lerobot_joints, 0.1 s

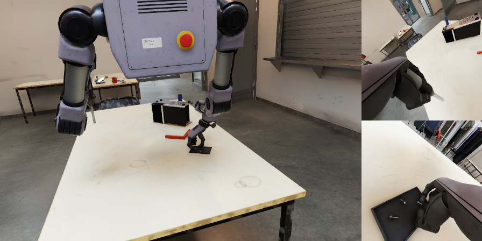R joints 18 2 58 38 -80 -96, 445 -192 2, -3 -3 -100, 4 100 -3, 7, tips 14 30 110, 22 60 110, 5 44 74, -11 40 66, -27 38 59. L joints 13 19 128 18 -102 12, 476 327 365, 0 0 -100, -100 0 0, 25, tips 15 -20 124, 22 -61 125, 5 -59 125, -12 -43 56, -28 -40 51. Torso joints 589. Base. Camera -713 88 591, 93 -16 -33, -20 -98 -7
{"right_j1.pos": 18.5, "right_j2.pos": 2.0, "right_j3.pos": 58.3, "right_j4.pos": 38.1, "right_j5.pos": -80.2, "right_j6.pos": -96.0, "right_grip.pos": 7, "right_thumb_x.pos": 14.4, "right_thumb_y.pos": 29.9, "right_thumb_z.pos": 109.5, "right_index_x.pos": 22.0, "right_index_y.pos": 59.6, "right_index_z.pos": 109.6, "right_middle_x.pos": 5.0, "right_middle_y.pos": 43.7, "right_middle_z.pos": 73.9, "right_ring_x.pos": -11.3, "right_ring_y.pos": 39.9, "right_ring_z.pos": 65.9, "right_little_x.pos": -27.1, "right_little_y.pos": 37.7, "right_little_z.pos": 59.2, "left_j1.pos": 12.7, "left_j2.pos": 19.3, "left_j3.pos": 128.3, "left_j4.pos": 18.1, "left_j5.pos": -102.4, "left_j6.pos": 12.1, "left_grip.pos": 26, "left_thumb_x.pos": 15.2, "left_thumb_y.pos": -20.4, "left_thumb_z.pos": 124.0, "left_index_x.pos": 21.7, "left_index_y.pos": -61.5, "left_index_z.pos": 125.2, "left_middle_x.pos": 5.0, "left_middle_y.pos": -59.0, "left_middle_z.pos": 125.4, "left_ring_x.pos": -11.8, "left_ring_y.pos": -42.9, "left_ring_z.pos": 55.6, "left_little_x.pos": -27.8, "left_little_y.pos": -40.2, "left_little_z.pos": 51.2, "t1.pos": 589.3, "forward.pos": 0.0, "left.pos": 0.0, "turn_left.pos": 0.0}

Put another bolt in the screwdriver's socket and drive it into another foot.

{"right_j1.pos": 18.4, "right_j2.pos": 1.8, "right_j3.pos": 58.1, "right_j4.pos": 37.6, "right_j5.pos": -79.9, "right_j6.pos": -96.0, "right_grip.pos": 5, "right_thumb_x.pos": 15.4, "right_thumb_y.pos": 32.4, "right_thumb_z.pos": 108.6, "right_index_x.pos": 21.9, "right_index_y.pos": 59.4, "right_index_z.pos": 109.4, "right_middle_x.pos": 5.0, "right_middle_y.pos": 43.7, "right_middle_z.pos": 74.0, "right_ring_x.pos": -11.4, "right_ring_y.pos": 39.6, "right_ring_z.pos": 66.1, "right_little_x.pos": -27.3, "right_little_y.pos": 37.6, "right_little_z.pos": 59.3, "left_j1.pos": 12.8, "left_j2.pos": 19.4, "left_j3.pos": 128.3, "left_j4.pos": 18.3, "left_j5.pos": -102.6, "left_j6.pos": 12.2, "left_grip.pos": 11, "left_thumb_x.pos": 19.7, "left_thumb_y.pos": -61.4, "left_thumb_z.pos": 108.0, "left_index_x.pos": 19.7, "left_index_y.pos": -40.1, "left_index_z.pos": 116.1, "left_middle_x.pos": 5.0, "left_middle_y.pos": -41.1, "left_middle_z.pos": 116.1, "left_ring_x.pos": -11.7, "left_ring_y.pos": -42.9, "left_ring_z.pos": 55.5, "left_little_x.pos": -27.4, "left_little_y.pos": -39.8, "left_little_z.pos": 51.4, "t1.pos": 589.3, "forward.pos": 0.0, "left.pos": 0.0, "turn_left.pos": 0.0}
